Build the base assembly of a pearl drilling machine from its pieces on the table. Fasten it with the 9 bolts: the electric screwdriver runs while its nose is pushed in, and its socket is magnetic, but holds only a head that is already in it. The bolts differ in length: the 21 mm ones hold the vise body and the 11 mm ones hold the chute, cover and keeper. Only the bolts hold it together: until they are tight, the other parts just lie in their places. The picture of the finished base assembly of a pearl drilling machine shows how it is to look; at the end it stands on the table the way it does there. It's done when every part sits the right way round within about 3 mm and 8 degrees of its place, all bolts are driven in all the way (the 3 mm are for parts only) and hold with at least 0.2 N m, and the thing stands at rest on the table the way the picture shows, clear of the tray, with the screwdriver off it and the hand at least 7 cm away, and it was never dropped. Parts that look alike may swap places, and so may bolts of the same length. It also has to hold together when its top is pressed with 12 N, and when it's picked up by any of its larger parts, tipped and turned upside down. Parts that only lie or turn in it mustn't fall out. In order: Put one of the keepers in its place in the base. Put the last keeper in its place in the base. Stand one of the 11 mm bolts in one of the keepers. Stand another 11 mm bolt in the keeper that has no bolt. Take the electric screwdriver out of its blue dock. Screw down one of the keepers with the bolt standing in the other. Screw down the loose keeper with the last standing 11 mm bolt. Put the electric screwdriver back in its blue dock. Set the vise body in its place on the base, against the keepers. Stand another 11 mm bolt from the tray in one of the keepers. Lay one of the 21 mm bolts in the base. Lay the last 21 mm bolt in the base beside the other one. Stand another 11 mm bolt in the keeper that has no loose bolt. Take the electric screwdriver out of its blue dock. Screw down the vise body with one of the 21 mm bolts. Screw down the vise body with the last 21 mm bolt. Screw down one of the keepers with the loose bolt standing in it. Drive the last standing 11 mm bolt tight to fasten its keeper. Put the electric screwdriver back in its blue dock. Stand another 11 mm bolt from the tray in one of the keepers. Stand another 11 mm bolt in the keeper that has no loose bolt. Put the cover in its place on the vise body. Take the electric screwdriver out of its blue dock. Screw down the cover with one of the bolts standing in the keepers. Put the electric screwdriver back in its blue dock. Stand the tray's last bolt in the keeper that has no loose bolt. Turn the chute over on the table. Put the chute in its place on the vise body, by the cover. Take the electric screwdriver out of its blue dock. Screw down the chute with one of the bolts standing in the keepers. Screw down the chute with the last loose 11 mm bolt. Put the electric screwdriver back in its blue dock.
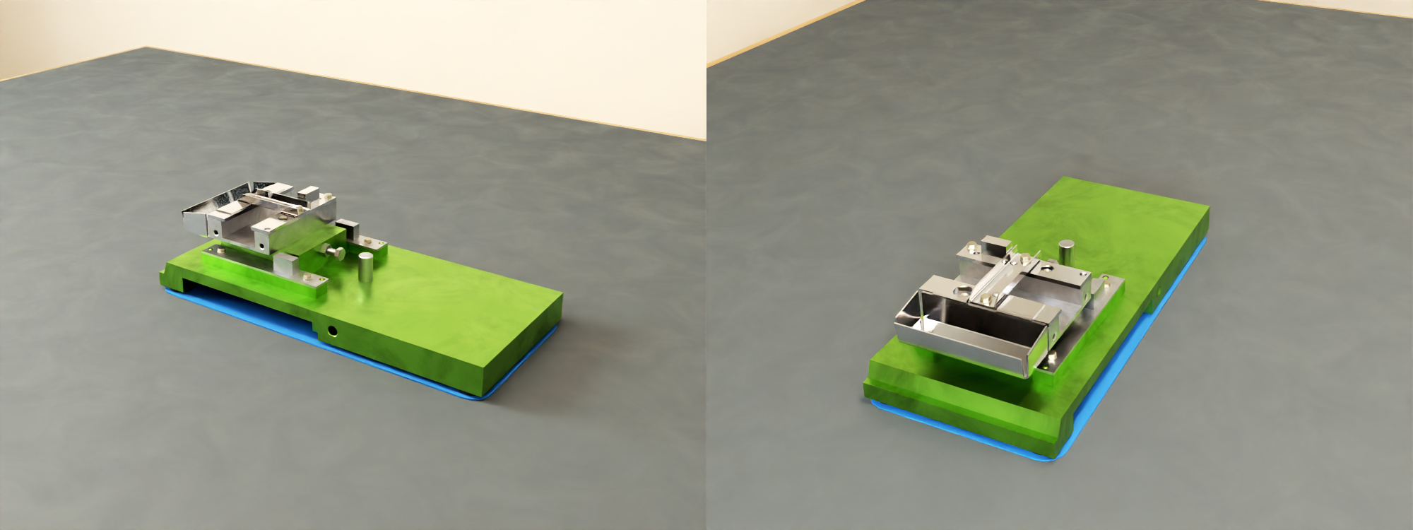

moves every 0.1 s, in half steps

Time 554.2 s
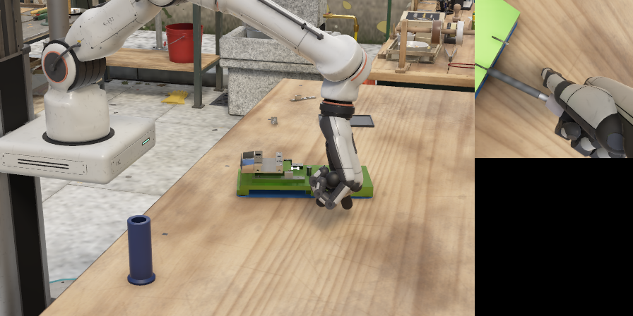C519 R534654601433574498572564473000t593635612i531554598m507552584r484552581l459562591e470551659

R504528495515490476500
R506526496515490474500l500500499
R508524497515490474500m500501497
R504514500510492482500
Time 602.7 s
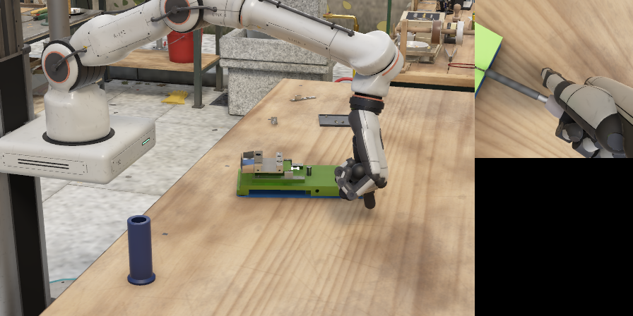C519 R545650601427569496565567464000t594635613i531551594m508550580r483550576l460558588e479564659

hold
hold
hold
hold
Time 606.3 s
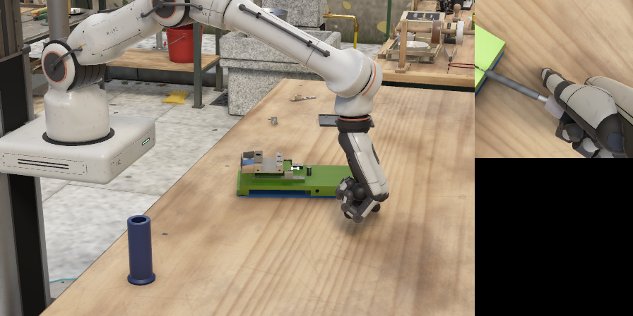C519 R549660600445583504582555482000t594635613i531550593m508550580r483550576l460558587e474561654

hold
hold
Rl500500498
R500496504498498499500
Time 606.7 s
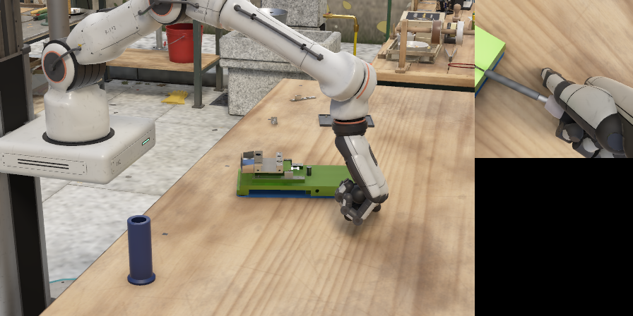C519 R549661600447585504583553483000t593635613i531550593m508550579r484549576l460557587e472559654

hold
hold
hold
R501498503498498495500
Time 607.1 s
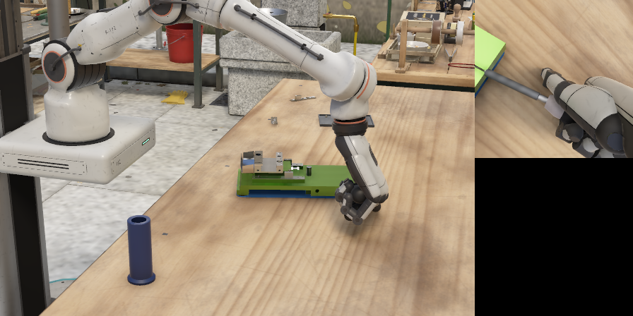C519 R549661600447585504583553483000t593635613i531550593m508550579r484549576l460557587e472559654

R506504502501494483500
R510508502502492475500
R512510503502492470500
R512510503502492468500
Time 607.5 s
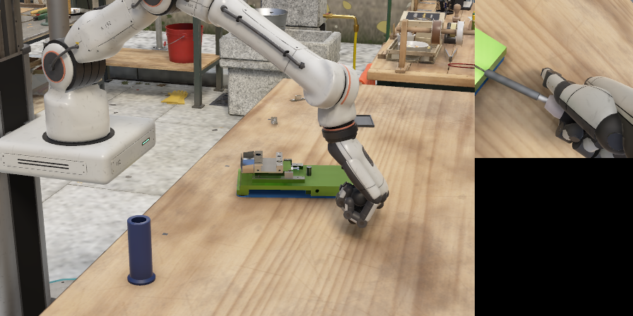C519 R552664599463593504592538489000t593635613i531550593m508550579r484549576l460557587e468554653

R512508503502492468500
R512506503503494473500
R507502503500496485500
R503498503
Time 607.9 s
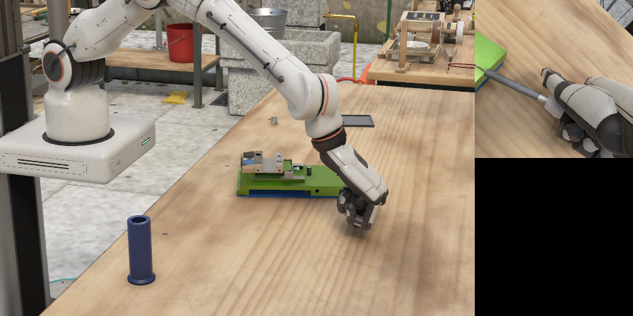C519 R555665599476597504597525493000t593635613i531550593m508550579r484549576l460557587e465551652

hold
hold
hold
hold
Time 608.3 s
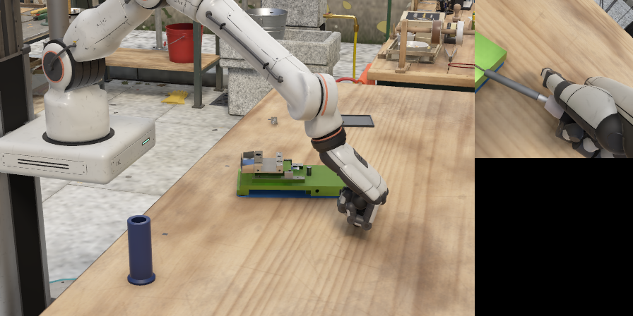C519 R555665599476597504597524493000t593635613i531550593m508550579r484549576l460557587e465551652

hold
R501496503499500497500
R506500502501498487500
R510504502501494477500
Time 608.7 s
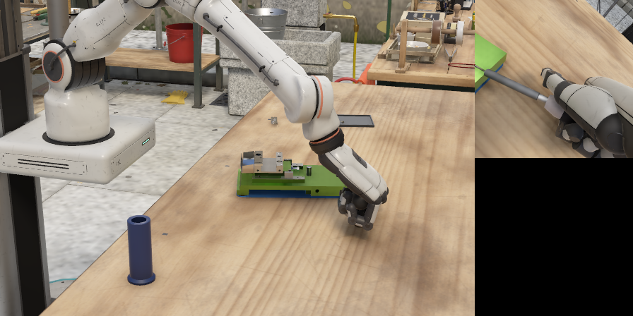C519 R556666599482598505598519494000t593635613i531550593m508550579r484549576l460557587e464551652

R511504500503494471500
R511504500504494469500
R513504501502494468500
R512504498502494470500
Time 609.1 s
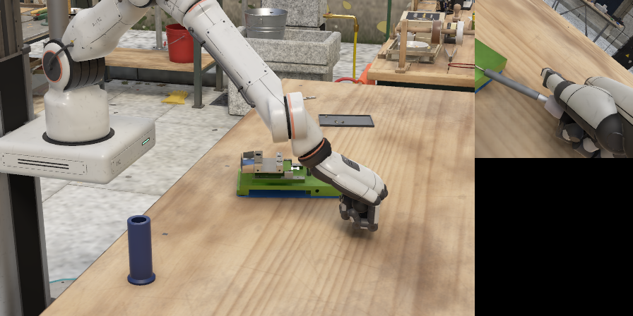C519 R561668600503600507600497500000t594635613i531550593m508550579r484549576l460557586e461550650

R507502499501498481500
hold
hold
hold
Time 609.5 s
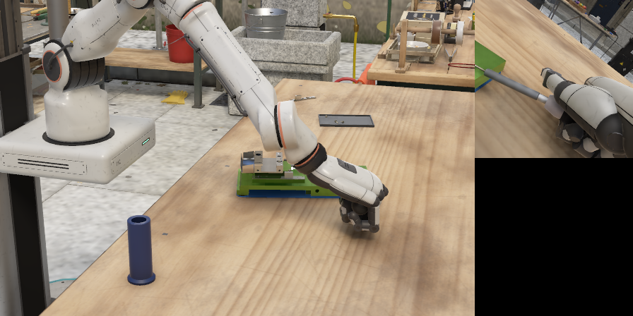C519 R562668600508599508600492500000t594635613i531550593m508550579r484549575l460557586e461550648

hold
hold
hold
hold
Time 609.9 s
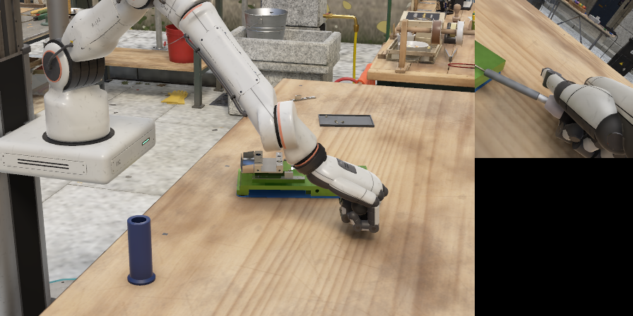C519 R562668599508599508600492500000t594635613i531550593m508550579r484549575l460557586e461550648

R503500503501498492500
R510506506505496478500
R515510506508494471500
R517508507507494468500
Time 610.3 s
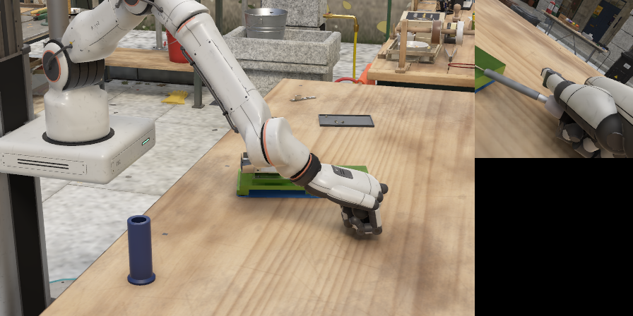C519 R565670601523596513597476503000t593635613i531550593m508550579r484549575l460557586e460553645

R512504503504498476500
hold
R501498503
hold
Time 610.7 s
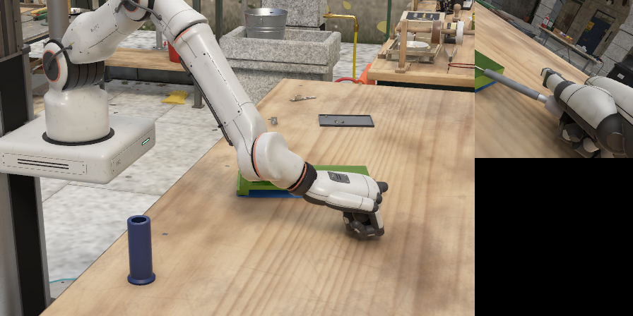C519 R567670601531594515595468503000t594635613i531550593m508550579r484549575l460557586e460556643

R499498502498500499500
hold
hold
hold
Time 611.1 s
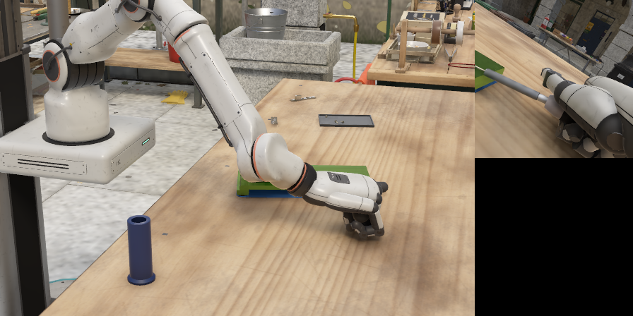C519 R567670601531594515595468503000t593635613i531550593m508550579r484549575l460557586e460556643

R501496503498500495500
R507496505498498484500
R511496505497496475500
R511492505497496471500
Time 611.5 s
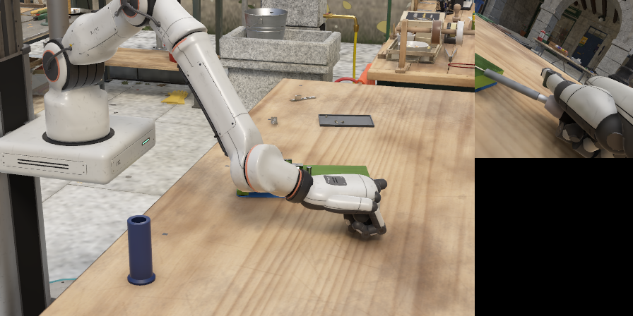C519 R569669601543589515590456505000t593635613i531550593m508550579r484549575l460557586e460558641

R508492506497498477500
hold
R501496503
R501498498
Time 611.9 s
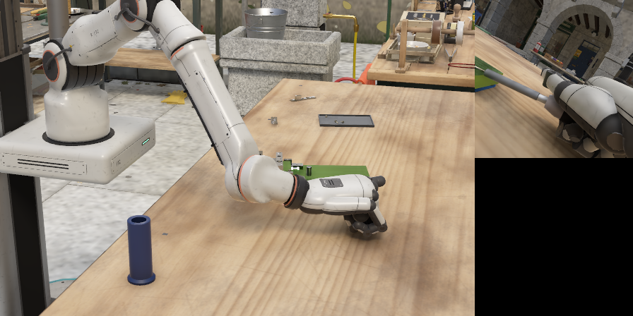C519 R571669601549586515586450506000t594635613i531550593m508550579r484549575l460557586e461560640

R500496494498502499500
R500492489
R498490488
R498484490
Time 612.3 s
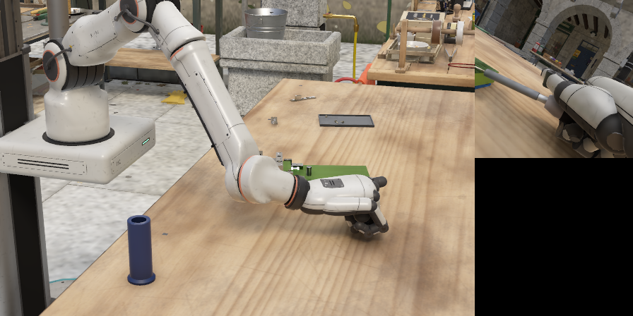C519 R571668599550586515586449505000t594635613i531550593m508550579r484549575l460557586e460561639

R498480495
R499478497
R499484502
hold
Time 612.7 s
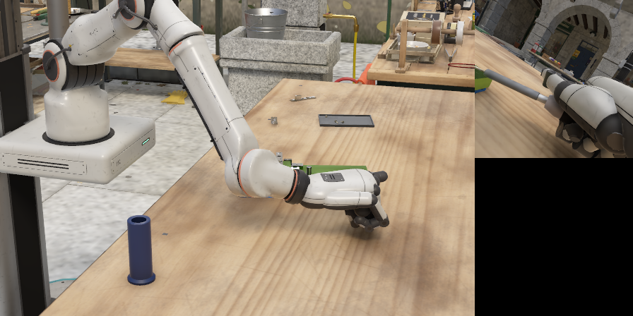C519 R571665598550586514586449505000t594635613i531550593m508550579r484549575l460557586e460559640

hold
hold
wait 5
R497496501501500503500
hold
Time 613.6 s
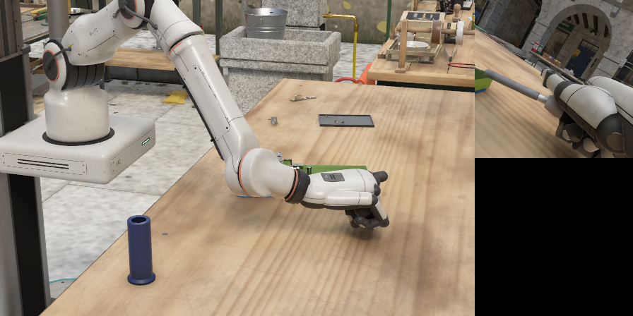C519 R571665598549586515586450505000t594635613i531550593m508550579r484549575l460557586e460559640

hold
hold
hold
hold
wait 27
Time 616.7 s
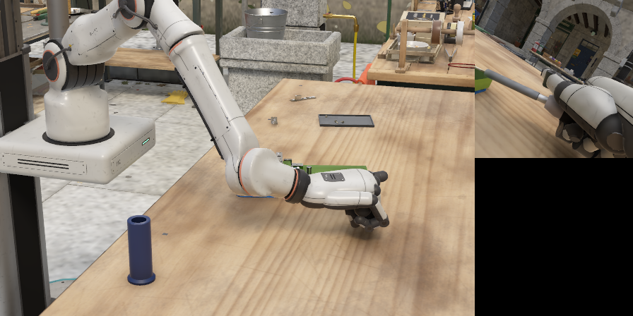C519 R571665598549586515586450505000t594635613i531550593m508550579r484549575l460557586e460559640

hold
hold
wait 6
R495478502497498503500
R490450504491498505500
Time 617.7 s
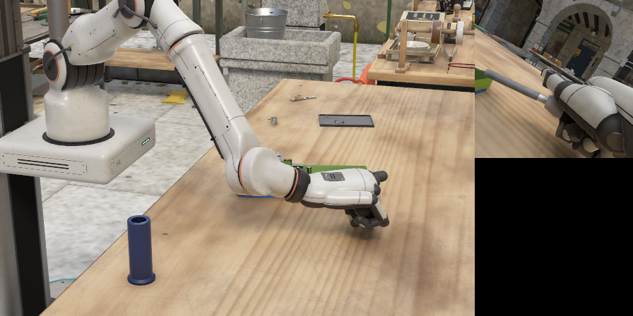C519 R570664598548586514587451506000t594635613i531550593m508550579r484549575l460557586e459558640

R485432505483496510500
R485436505476492520500
R489442506472492525500
R492442510470494524500
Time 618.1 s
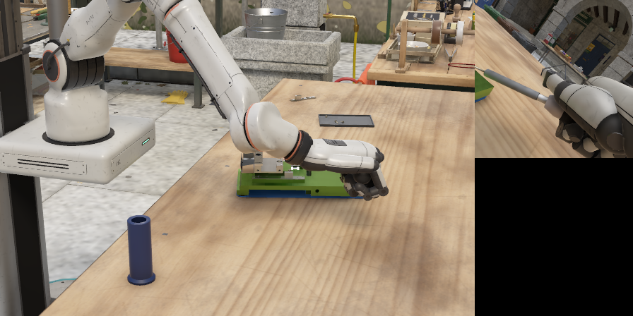C519 R567651598538593502591463517000t593635613i531550593m508550579r484549575l460557586e455546648

R490442513469494522500
R489444515467496521500
R490446518465496520500
R491446522464496518500
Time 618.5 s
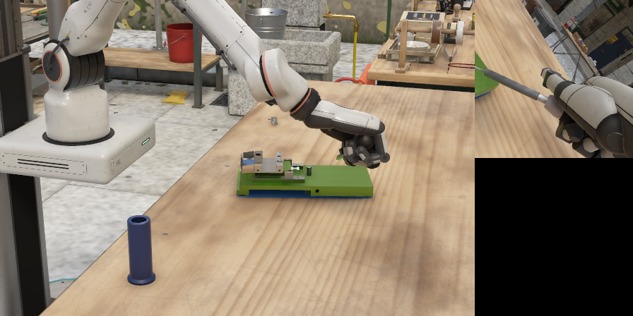C519 R565640600524595480595482527000t593635613i531550593m508550579r484549575l460557586e451535660

R490448524466496514500
R488450528465496511500
R489448530463494510500
R490448533464494509500
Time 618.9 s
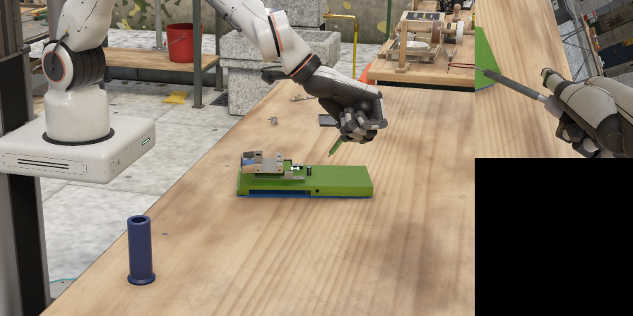C519 R562629603517588455595498532000t593635613i531550593m508550579r484549575l460557586e445526672

R491448537465494505500
R491450542464492502500
R488452543465490500500
R485456546467488497500
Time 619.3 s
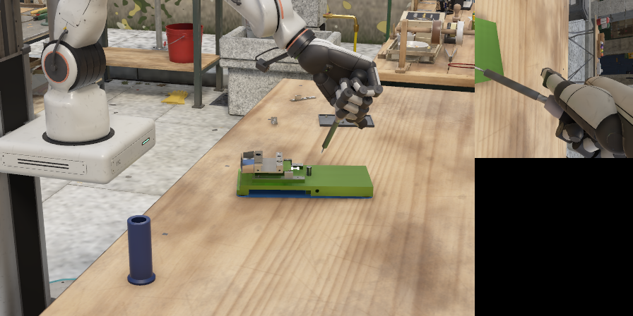C519 R561618610519572434593509537000t593635613i531550593m508550579r484549575l460557586e437520682

R484458548467486495500
R486462548470484494500
R484466549471482492500
R479472550472480488500
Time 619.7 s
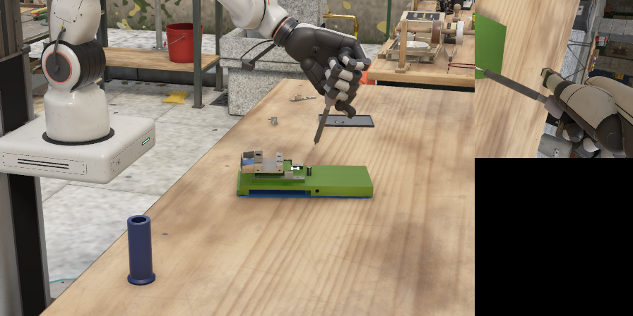C519 R559608620532553421588514545000t593635613i531550593m508550579r484549575l460557586e427516690

R475476550475478487500
R472480551478476486500
R469482548482472486500
R468484545484470487500
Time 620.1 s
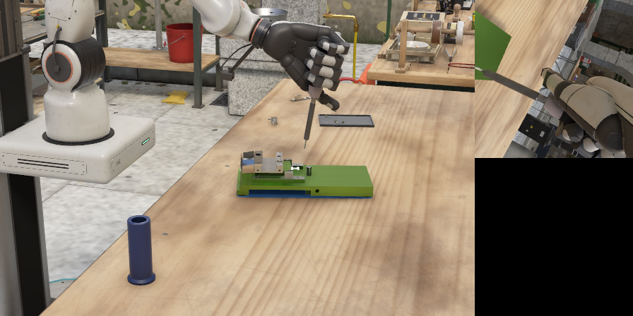C519 R554603631551533421580514558000t593635613i531550593m508550579r484549575l460557586e416514695

R466486540488470488500
R466492534489468489500
R468496530493466491500l500500499
R469498528496464494500
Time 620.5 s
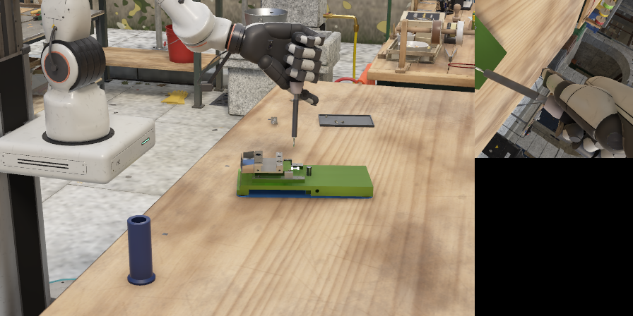C519 R548600641572520434565514575000t593635613i531550593m508550579r484549575l460557586e409514698

R475496524499464497500
R479500519501464503500l500500498
R484504517502464505500
R487504516501464507500r499501497
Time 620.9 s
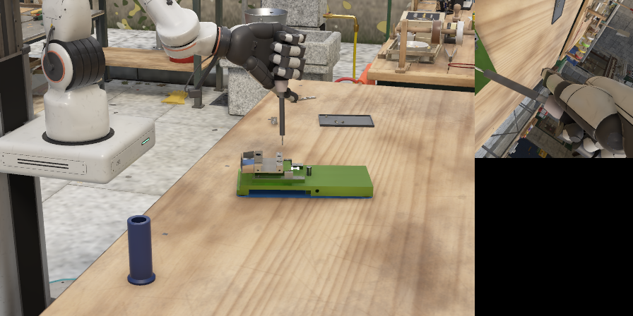C519 R544600649588520457541514590000t593635613i531550593m508550579r484549575l460556585e410514697

R491504516500464511500
R493504517499464513500i500501496
R496506520499466513500
R498508521498466514500
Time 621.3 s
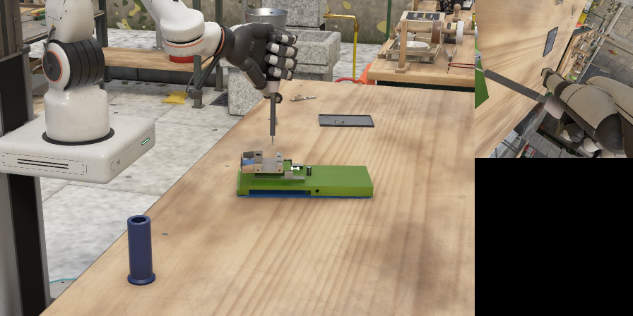C519 R542602656595526482514517597000t593635613i531550592m508550579r483549574l460556585e415515692

R497510523497466516500
R498510525497468516500
R497512527496468516500i500500496
R495516528495468517500
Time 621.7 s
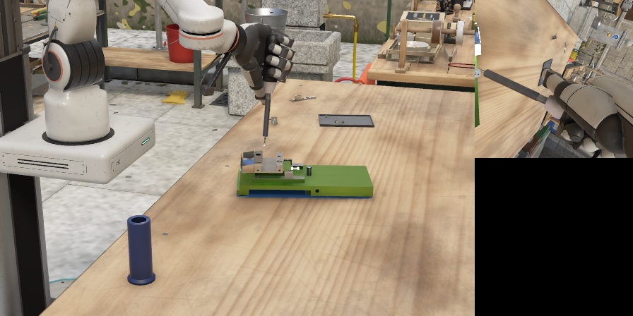C519 R541606663593537505486520597000t593635613i531550592m508550579r483549574l460556585e422516687

R491520520497476516500
R492520510500488511500
R496514500502496505500
R498506499
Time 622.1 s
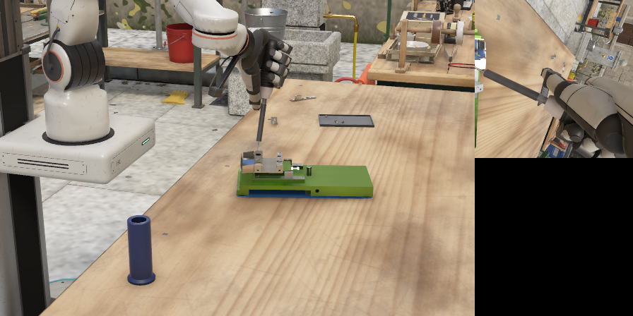C519 R539611667588544516474519594000t593635613i531550592m508550579r483549574l460556585e426517684

R498500499501500503500
hold
hold
hold
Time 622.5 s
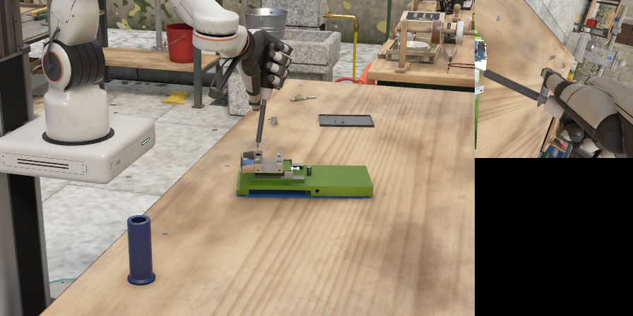C519 R539611667588544516473519595000t593635613i531550592m508550579r483549574l460556585e426517683

hold
hold
hold
hold
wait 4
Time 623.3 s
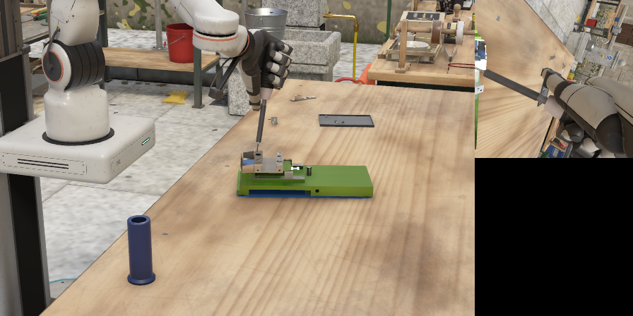C519 R539611667588544516474519595000t593635613i531550592m508550579r483549574l460556585e426517683

hold
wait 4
R500498500
R504500502
R503502503
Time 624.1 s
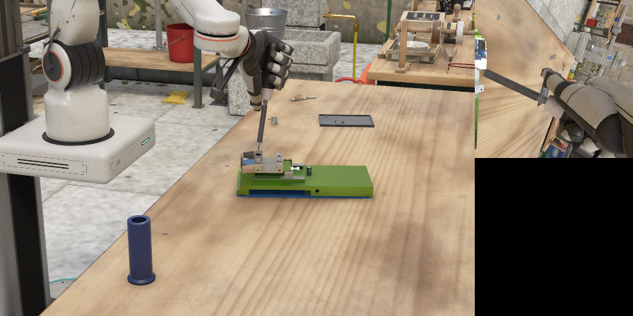C519 R540611667588544516474519595000t593635613i531550592m508550579r483549574l460556585e427517683

R501502503
hold
R498500499
R498502499
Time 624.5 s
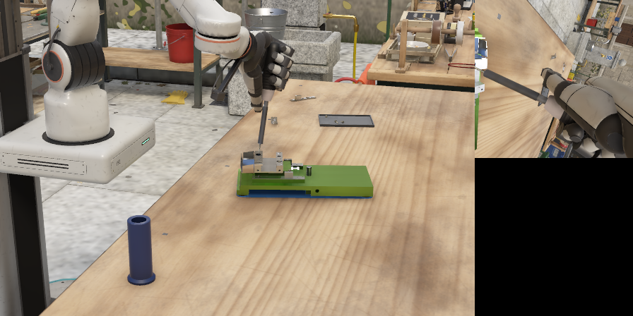C519 R540612667588544516474519595000t593635613i531550592m508550579r483549574l460556585e427517683

R496502500
R496500500
R497500501
R500502500
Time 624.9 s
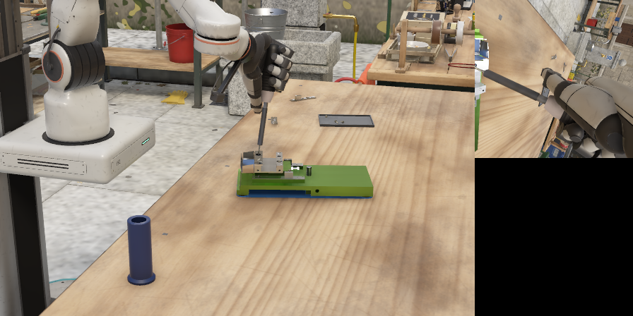C519 R540613667588544516474519595000t593635613i531550592m508550579r483549574l460556585e427517683

R500502500
R498502499
R497504501
R497504501
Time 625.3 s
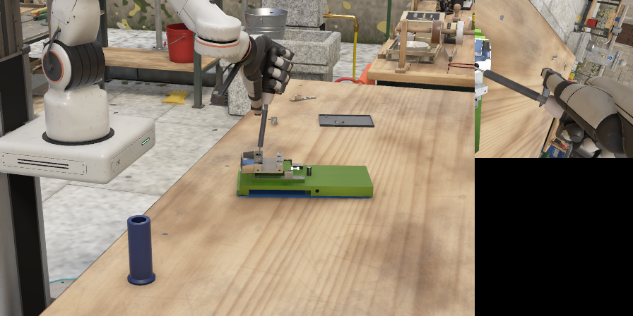C519 R540614667588544516473519595000t593635613i531550592m508550579r483549574l460556585e428518682

R498502499
R498500499
R497498501
hold
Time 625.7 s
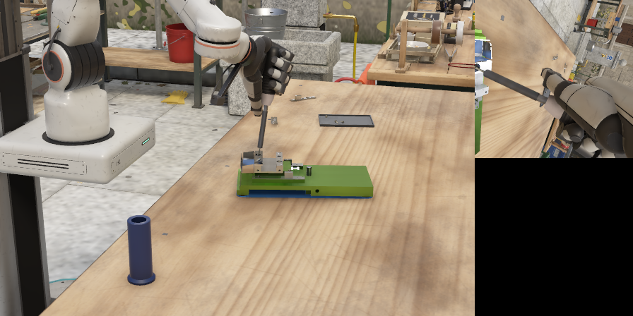C519 R540614667588545516474519595000t593635613i531550592m508550579r483549574l460556585e428518682

hold
hold
R498496499
hold
hold
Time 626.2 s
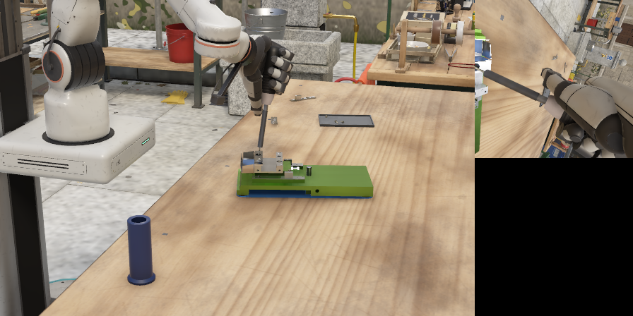C519 R540614667588544516474519595000t593635613i531550592m508550579r483549574l460556585e428518682

hold
hold
hold
hold
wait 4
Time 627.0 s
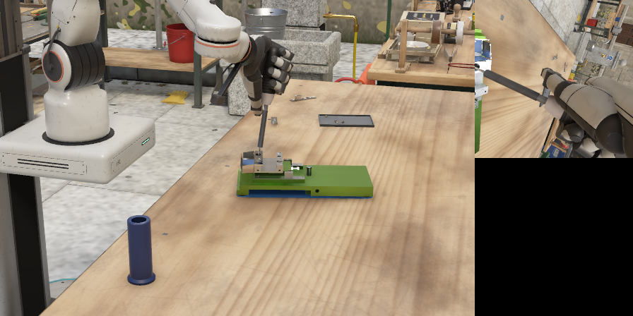C519 R540614667588544516474519595000t593635613i531550592m508550579r483549574l460556585e428518682

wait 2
R498498499
hold
R496500498
R496500498
